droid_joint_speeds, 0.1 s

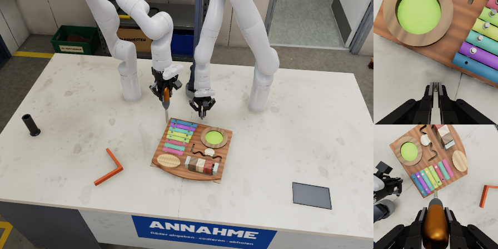R joints -14 17 -71 109 18 65 -13, 302 -99 259, 2 3 -100, 76 -64 0, 34. L joints 87 30 14 134 14 17 -102, 187 53 45, 18 5 -98, 24 -97 0, 8. Camera 1191 87 1103, -65 -7 -75, -11 99 0

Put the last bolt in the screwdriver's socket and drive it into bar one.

[0.00, 0.00, 0.00, 0.00, 0.00, 0.00, 0.00, 1.00, -0.01, 0.13, 0.02, 0.03, 0.00, -0.16, 0.00, 0.89]
